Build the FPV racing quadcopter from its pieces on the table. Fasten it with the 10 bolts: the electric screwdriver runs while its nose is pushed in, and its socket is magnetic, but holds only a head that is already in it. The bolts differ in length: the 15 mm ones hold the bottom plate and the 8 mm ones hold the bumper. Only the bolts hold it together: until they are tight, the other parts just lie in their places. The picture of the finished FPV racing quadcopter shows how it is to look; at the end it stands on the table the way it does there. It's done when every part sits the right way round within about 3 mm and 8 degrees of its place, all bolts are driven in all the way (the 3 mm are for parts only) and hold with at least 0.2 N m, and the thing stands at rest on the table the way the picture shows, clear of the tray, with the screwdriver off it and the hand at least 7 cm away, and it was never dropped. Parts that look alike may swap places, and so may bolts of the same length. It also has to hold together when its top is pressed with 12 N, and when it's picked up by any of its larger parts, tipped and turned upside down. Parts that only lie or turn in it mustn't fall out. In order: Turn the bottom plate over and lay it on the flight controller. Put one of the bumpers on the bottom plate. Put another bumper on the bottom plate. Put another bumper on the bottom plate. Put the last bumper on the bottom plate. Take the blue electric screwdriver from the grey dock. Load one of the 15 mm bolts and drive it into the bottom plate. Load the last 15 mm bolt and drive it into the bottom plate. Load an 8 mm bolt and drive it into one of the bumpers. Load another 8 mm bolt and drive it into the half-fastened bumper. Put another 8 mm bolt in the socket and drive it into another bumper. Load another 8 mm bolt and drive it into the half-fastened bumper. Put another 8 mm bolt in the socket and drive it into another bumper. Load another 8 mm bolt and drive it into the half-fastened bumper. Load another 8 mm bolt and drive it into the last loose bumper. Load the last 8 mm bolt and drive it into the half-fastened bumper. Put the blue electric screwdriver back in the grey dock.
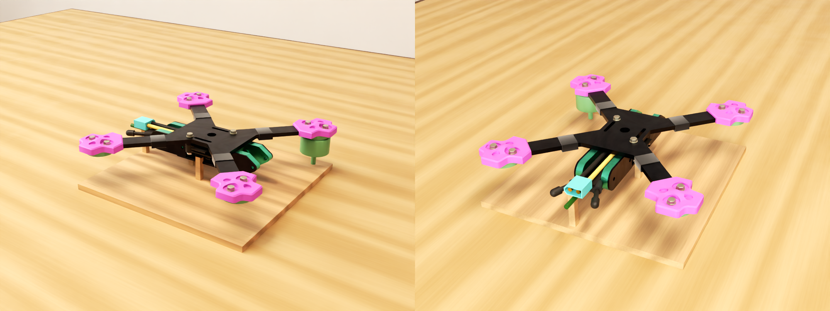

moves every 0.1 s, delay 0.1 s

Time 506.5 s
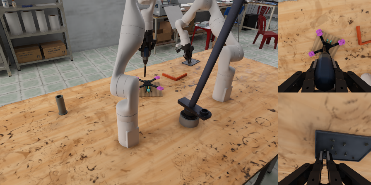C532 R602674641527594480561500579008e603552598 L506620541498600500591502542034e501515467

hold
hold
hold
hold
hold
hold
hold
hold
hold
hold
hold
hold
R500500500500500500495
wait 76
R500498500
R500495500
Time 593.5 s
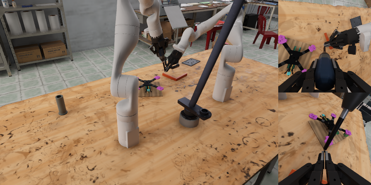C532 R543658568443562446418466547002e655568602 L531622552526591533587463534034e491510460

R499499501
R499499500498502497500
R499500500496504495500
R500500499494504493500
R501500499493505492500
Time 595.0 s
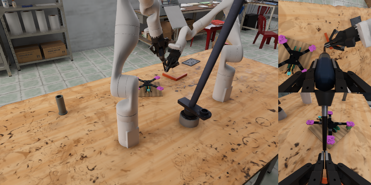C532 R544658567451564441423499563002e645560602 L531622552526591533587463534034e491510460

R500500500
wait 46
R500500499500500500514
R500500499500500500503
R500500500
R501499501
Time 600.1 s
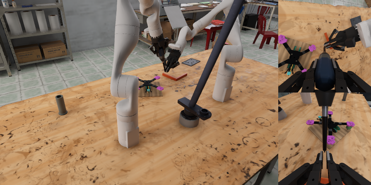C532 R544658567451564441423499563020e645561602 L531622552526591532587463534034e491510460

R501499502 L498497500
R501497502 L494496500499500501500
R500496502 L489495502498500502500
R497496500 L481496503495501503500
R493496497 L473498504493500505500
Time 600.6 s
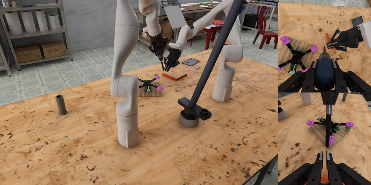C532 R544657568451564441423499563008e646560601 L528621552524592530587466534034e491510460

R486496493 L463497505492500507500
R481497489 L458498506490500508500
R475498484 L453499507489500509500
R472499482 L454500507489500509500
R469499479 L458502507491500508500
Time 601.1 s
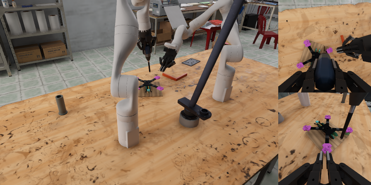C532 R534655562451564441422499563008e639559602 L507620555512598513591484538034e489515469

R468499478500500500500 L463504506492500507500
R470500478 L471506505493500506500
R473501480 L479506504495500505500
R475504482 L487506503497500503500
R476506483 L493504502
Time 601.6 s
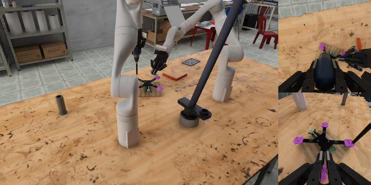C532 R519655551452564441422500563008e623559604 L491623557501600500592499540034e488522481

R481507486 L497503501500500501500
R486507489
R492508493
R495507494 L500499500
R498504497
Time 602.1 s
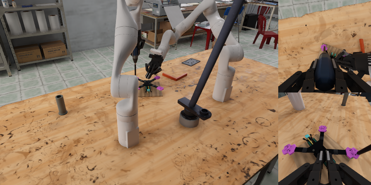C532 R511659544452564441422500563008e612562605 L490624558500600500592500540034e488523482

R499502498
hold
hold
R499500500
hold
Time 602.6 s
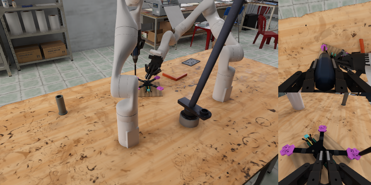C532 R510660544451564441422499563008e611562605 L490624558500600500592500540034e488523482

hold
hold
hold
hold
hold
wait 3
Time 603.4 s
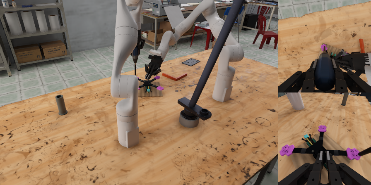C532 R510660544451564441422499563008e611563605 L490624558500600500592500540034e488523482

hold
hold
hold
hold
hold
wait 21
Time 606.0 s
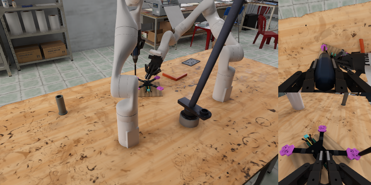C532 R510660544451564441422499563008e611563605 L490624558500600500592500540034e488523482

hold
hold
hold
hold
hold
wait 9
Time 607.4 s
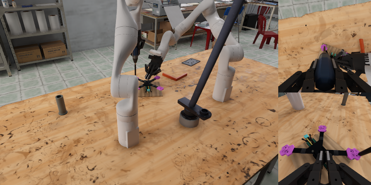C532 R510660544451564441422499563008e611563605 L490624558500600500592500540034e488523482

hold
hold
hold
hold
hold
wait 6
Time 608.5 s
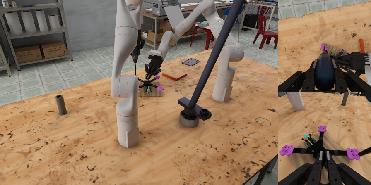C532 R510660544451564441422499563008e611563605 L490624558500600500592500540034e488523482

hold
L500500500
R500501500
R500502499 L500501500
R500504499 L500502500
R500504499 L500502500
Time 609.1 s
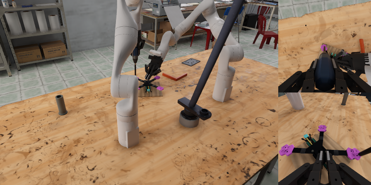C532 R510661544451564441422499563008e611563605 L490625558500600500592500540034e488523482

R500505500 L501501500500500501500
R500504501 L501500500
R500503501
R500503501
L500499500
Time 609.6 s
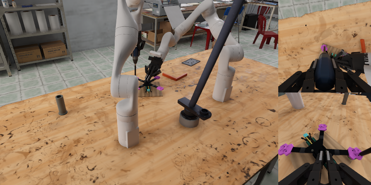C532 R510662544451564440422499563009e610564606 L490626558499600500592501540034e489523482

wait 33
L500500500
L500501500
L500501500
L500501500
hold
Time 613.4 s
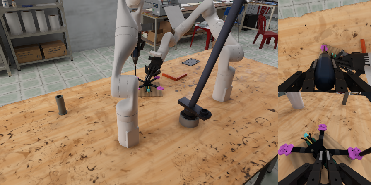C532 R510662544451564440422500563009e611565606 L490626558499600500592501540034e489523482

L500501500
L500501500
L500501500
L500500500
hold
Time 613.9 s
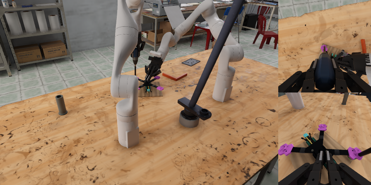C532 R510662544451564440422500563009e611565606 L490627558499600500592501540034e489523483

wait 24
L500500500
L500502500
L500504500
hold
L500505499
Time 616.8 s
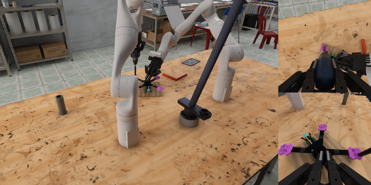C532 R510662544451564440422500563009e611565606 L490628558499600500592501540034e489523483

L500505499
hold
L500505500
hold
hold
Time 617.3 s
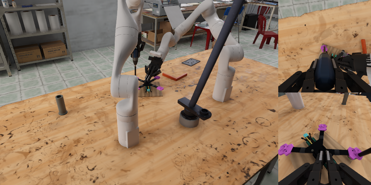C532 R510662544451564440422500563009e611565606 L490628558499600500592501540034e489523483

hold
hold
hold
hold
L500505499
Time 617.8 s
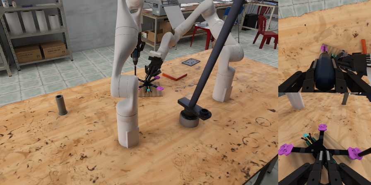C532 R510662544451564440422500563009e611565606 L490628558499600500592501540034e489524483

hold
hold
L500505500
hold
hold
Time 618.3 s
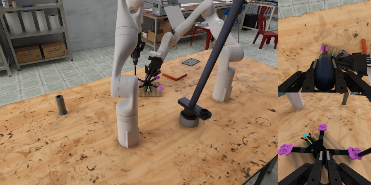C532 R510662544451564440422500563009e611565606 L490628558499600500592501540034e489523483

hold
hold
L500505499
hold
L500505500
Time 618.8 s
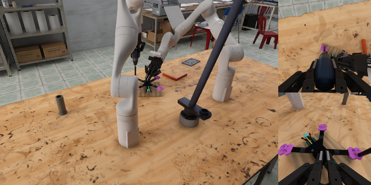C532 R510662544451564440422500563009e611565606 L490629558499600500592501540034e489524483

L500505500
L500506500
hold
hold
hold
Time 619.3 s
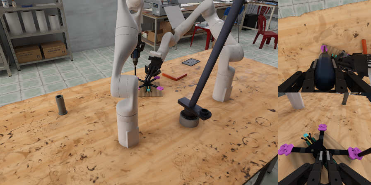C532 R510662544451564440422500563009e611565606 L490629558499600500592501540034e489524483

L500506499
hold
hold
L500506500
hold
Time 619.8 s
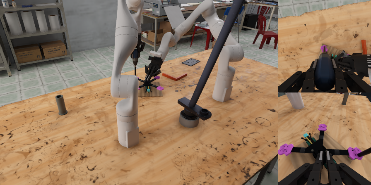C532 R510662544451564440422500563009e611565606 L490629558499600500592501540034e488523483

hold
hold
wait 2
Le491501502
hold
hold
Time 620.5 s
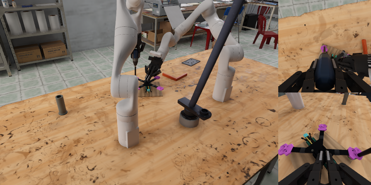C532 R510662544451564440422500563009e611565606 L490629558499600500592501540034e487524483

hold
hold
hold
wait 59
L500505499
L500504499
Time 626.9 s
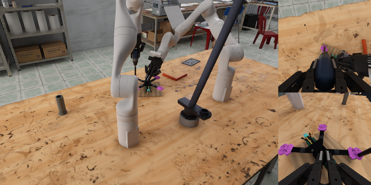C532 R510662544451564440422500563009e611565606 L490629558499600500592501540034e486524483

L500503500
L500502500
L500499500
L500496499
L500493499
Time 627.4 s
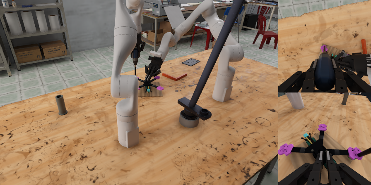C532 R510662544451564440422500563009e611565606 L490628558499600500592501540034e486524483

L500488500
R501501501 L500483500
R502498502500501499500 L500485499
R504495505499503497500 L500487499
R507491508498505495500 L500488501
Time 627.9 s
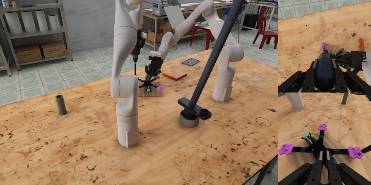C532 R511662544451564441423501564008e611564606 L490623557499600500592501540034e486522482

R510491511496507493500 L500492501
R513491515495510489500 L499495500
R516492519493514485500 L500497500
R519492522491518483500
R522495525490521481500
